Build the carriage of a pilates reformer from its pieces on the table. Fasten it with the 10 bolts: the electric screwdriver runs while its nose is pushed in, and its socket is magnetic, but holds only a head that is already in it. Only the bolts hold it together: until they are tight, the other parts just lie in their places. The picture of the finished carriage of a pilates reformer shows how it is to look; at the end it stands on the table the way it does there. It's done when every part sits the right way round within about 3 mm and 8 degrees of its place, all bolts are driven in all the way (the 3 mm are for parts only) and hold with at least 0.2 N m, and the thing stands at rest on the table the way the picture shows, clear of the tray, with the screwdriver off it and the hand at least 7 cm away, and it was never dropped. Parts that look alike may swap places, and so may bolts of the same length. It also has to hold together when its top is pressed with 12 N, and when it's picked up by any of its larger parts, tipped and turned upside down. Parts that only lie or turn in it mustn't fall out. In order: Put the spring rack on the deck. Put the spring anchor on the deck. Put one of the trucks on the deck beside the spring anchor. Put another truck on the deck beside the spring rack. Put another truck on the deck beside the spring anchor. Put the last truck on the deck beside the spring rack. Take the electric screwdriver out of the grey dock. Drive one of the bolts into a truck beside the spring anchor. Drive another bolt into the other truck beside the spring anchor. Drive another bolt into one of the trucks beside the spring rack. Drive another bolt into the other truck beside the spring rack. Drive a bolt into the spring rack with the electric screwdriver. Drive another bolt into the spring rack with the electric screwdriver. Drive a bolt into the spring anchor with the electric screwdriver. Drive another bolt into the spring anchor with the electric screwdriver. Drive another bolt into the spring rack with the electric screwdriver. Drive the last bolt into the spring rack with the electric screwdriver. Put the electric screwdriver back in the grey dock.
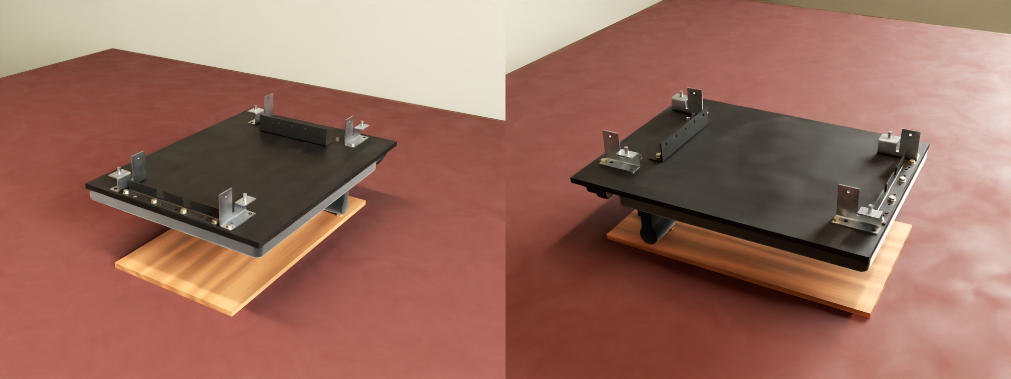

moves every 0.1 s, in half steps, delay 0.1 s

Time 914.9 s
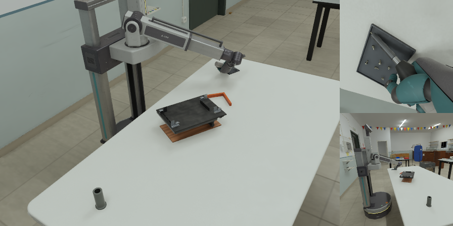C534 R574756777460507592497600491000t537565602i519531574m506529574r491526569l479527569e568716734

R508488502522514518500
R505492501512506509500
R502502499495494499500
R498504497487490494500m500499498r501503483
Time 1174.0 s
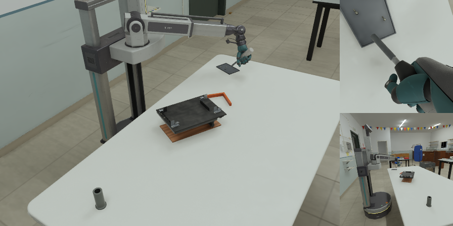C534 R602745746479555419557574535000t536565602i519531574m505529574r492526568l479527568e576691771

R521504552490470506500
R523506560486466508500
R520508562487466510500
R516510564487466510500r501501490
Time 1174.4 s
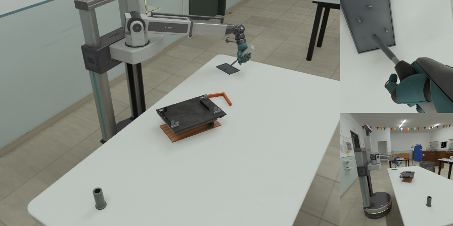C534 R607746757494546412545580539000t537565602i519531574m506529574r492526568l479527568e577694782

R513512566487466510500
R510514568487466510500
R508512565486468508500i500498492
R507510556490472506500
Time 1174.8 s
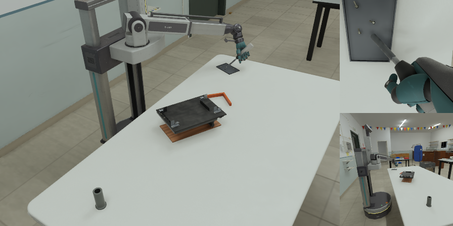C534 R611749771514537408529587539000t537565602i519531574m506529574r492526568l479527568e576699797

R507508544492478507500
R506506531494484506500r500501490
R505502520498490504500
hold
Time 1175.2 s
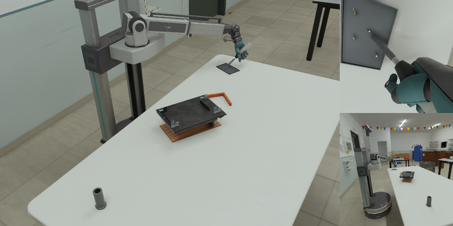C534 R612751780526531408519591536000t537565602i519531574m506529574r492526568l479527568e575703807

hold
hold
hold
hold
hold
hold
Ri501499492m500500497
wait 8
Rr500500490
Rm499500496
hold
hold
hold
hold
Rm500500497
hold
Ri500498493m501500497r500501491
hold
hold
hold
hold
hold
hold
Rt497505497
hold
hold
hold
hold
hold
hold
Ri501499492m500499496
hold
hold
hold
hold
Rt498506497
hold
hold
hold
hold
hold
Rm500500497
hold
hold
Ri500499493l503500484
hold
hold
hold
Rm500500496
hold
hold
Rl503501485
hold
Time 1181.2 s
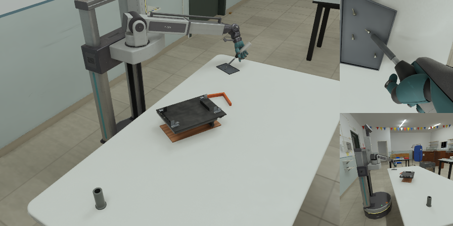C534 R613751781527531409519591536000t537565602i519531574m505529574r492526568l479527567e575703808

hold
hold
Rl504501485
hold
hold
Rl504501484
hold
hold
Ri501498493
hold
Rl503501485
hold
Rr501501491
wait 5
Rr500501491
R499500498
R497506495
R499508494501500502500i500499492
R499504494m500501497
hold
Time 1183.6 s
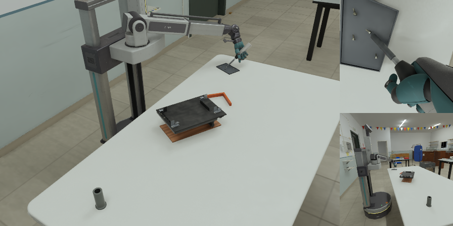C534 R612752780527531409518592536000t537565602i519531574m505529574r492526568l479527567e575704807

R499498498
hold
Rm500500497
Rl503501486
hold
hold
hold
Ri501498492
Rm501499496
hold
hold
hold
hold
Rm500500497r500501491
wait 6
Rm499499496
hold
Ri500498493
hold
hold
hold
Rm500500497
hold
Rm501500497
hold
hold
Rr499501490
hold
Ri501499492
hold
hold
Rm500500496r500501490
hold
hold
hold
Rr501501491
hold
R499498498502498499500
R495500503502492499500
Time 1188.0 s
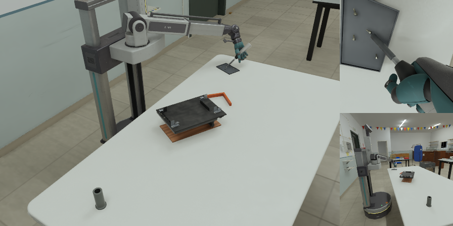C534 R612752780527531409518592536000t537565602i519531573m506529574r492526568l479527568e575704807

R490502506502486499500
R491502505
hold
hold
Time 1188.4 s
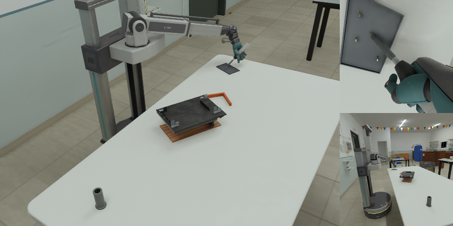C534 R611753782533530411516592537000t537565602i519531573m506529574r492526568l479527568e571705807

hold
hold
Ri500498493r500501490
hold
hold
hold
Rt498506496
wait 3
Rm499501497
hold
R499500498
R499504498l503501487
R499506498
R499506498t497505497m500500496
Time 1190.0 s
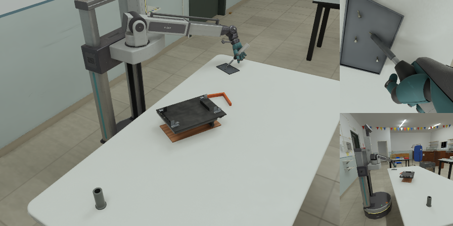C534 R611754782533530411516591537000t537565601i519531574m505529574r492526568l479527568e571705807

R499504498m501500496
hold
R501500497i501499492
hold
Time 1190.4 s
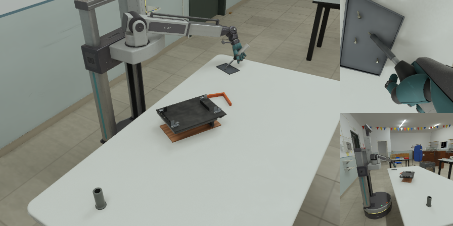C534 R611755782533531411515592537000t536565601i519531574m506529574r492526568l479527568e571706807

Rm500499496l503501486
hold
hold
hold
hold
hold
hold
Rt498505497
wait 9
Rt498506497
Ri500499493m500500497
hold
hold
hold
hold
hold
hold
hold
Ri501499493
hold
hold
hold
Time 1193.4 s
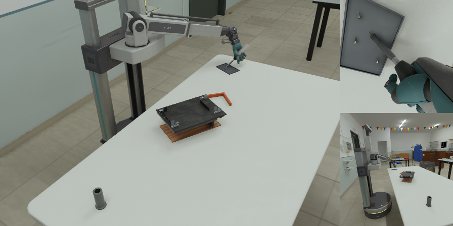C534 R611755782533531411515592537000t537565602i519531573m505529574r492526568l479527568e571706807

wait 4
R499498498502498499500l503501485
R498500504502492499500
R495500507501484497500
R494500513501478497500
R493498516503476498500
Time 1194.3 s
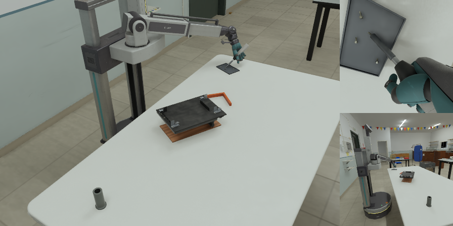C534 R610755783538531413513592538000t537565602i519531574m505529574r492526568l479527568e569706807

R492498518503474498500t498507496
R490498519501472497500
R489500513501478497500
R490500503502486499500
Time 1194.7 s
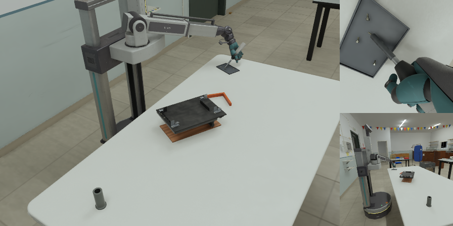C534 R609754787553531421506591540000t537565602i519531574m505529574r492526568l479527568e562706807

R492500493502498499500m501499496r500501491
R490500483502508499500
R487500482
R484498484
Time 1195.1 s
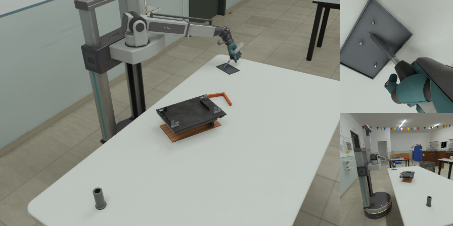C534 R607755787556531423505591540000t537565602i519531573m506529574r492526568l479527568e559705806

R483498487
R486498487i500499493m500500496
R491498492
hold
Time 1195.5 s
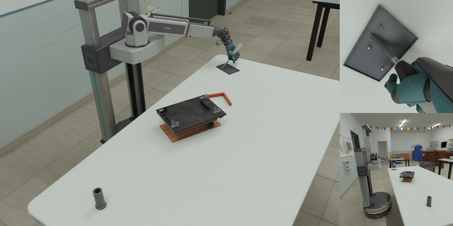C534 R604754785555531423505591540000t537565602i519531574m506529574r492526568l479527568e556705804

Rt497506496
hold
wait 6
Rm499500497
hold
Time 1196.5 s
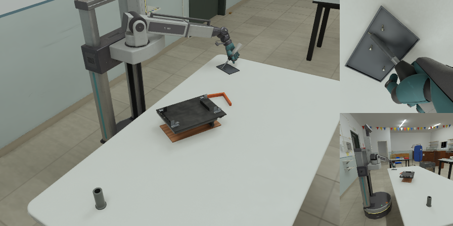C534 R603754784555531423505591540000t536566601i519532573m505529574r492526568l479527568e555705804

Ri501499493
hold
Rm500500496
Rr500501490
hold
Rm501500496
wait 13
Rt498506497m500500497
hold
hold
Ri500499493
Rr501501490
hold
Rt497506497
hold
hold
hold
Rr500501490l503501484
hold
hold
hold
Rt498506496
Ri501499493
hold
hold
hold
hold
hold
hold
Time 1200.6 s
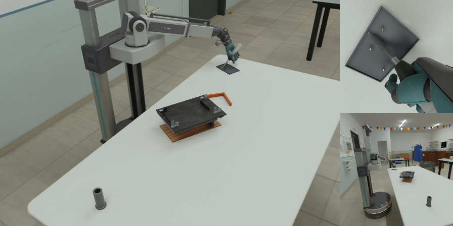C534 R603754784555531423505591540000t537565602i519532574m505529574r492526568l479527568e555705804

hold
hold
Rm499500496
hold
Ri501498493
hold
hold
Rm501499496
hold
hold
hold
Ri500499493
hold
hold
hold
hold
Rm500500497
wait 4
R498500497r500500490
R495502496
R501510497495500507500
R505518501489500518500
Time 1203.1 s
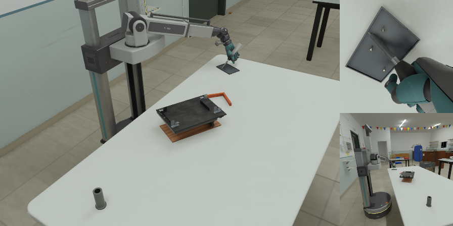C534 R603755784555531423505591540000t537565602i519531574m505529574r492526568l479527568e555705803

R509526504486500524500
R508526502486500524500
R504520502499494522500
R500512504513488515500
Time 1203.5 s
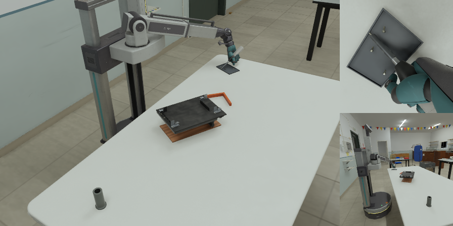C534 R604759785550532419490595531000t537565602i519531574m505529574r491526568l479527568e564709808

R499502498507496500500
R498492492490508487500
R495490491481512483500r500501490
R494490490481512483500
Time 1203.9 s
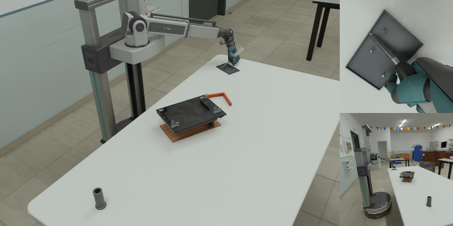C534 R604760785549534420485594531000t537565602i519531574m505529574r491526568l479527568e565710809

R496496493495504491500
R497502499511492503500
R501502502515490505500
R506496503
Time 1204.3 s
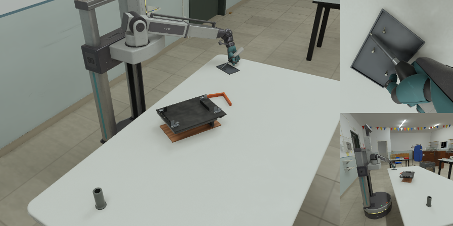C534 R604760785547528416489596526000t537565602i519531574m505529574r491526568l479527568e565711810

R512488505m500501496l504501484
R518482508i501498492
R519480510
R518482511502498499500
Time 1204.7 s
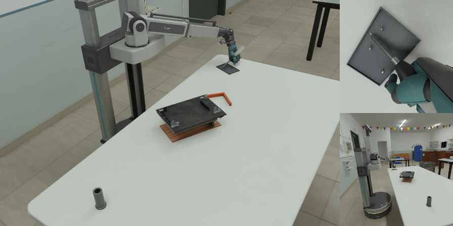C534 R606758786549531418488595529000t537565602i519531574m505529574r491526568l479527568e567709811

R510486506
Rt497505497r501501491
Rm500500496
Rl503501484
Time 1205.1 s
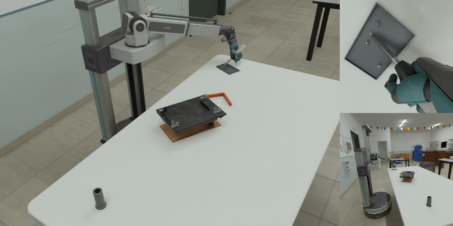C534 R608756788549531419488595529000t536565602i519531574m505529574r492526568l480527568e568707812

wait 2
Rm501499496
R502498499501500502500
hold
Rr500501491
R499498498
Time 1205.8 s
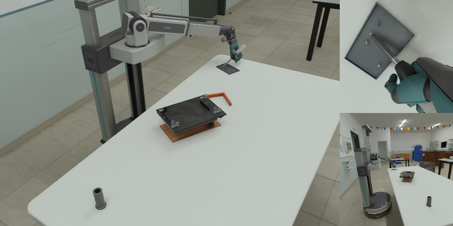C534 R609756788549531419488595528000t536565602i519531573m506529574r492526568l479527568e569707812

hold
hold
Rm500500497
Ri500499492
Rt498505497
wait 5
Rm500500496
hold
hold
hold
hold
Ri501498493
hold
Rl503501485
hold
